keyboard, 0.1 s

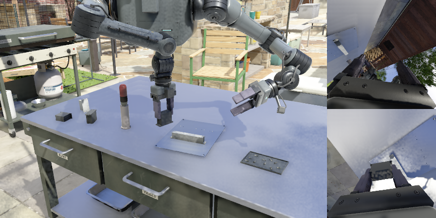R -12 467 1167, 0 100 -1, 77 1 64, 55. L 247 389 1027, -90 36 -24, -11 -73 -68, 91. Base. Camera 601, -1 36 93, 100 3 0

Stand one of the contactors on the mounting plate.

R> x15 B -10 6 3.2
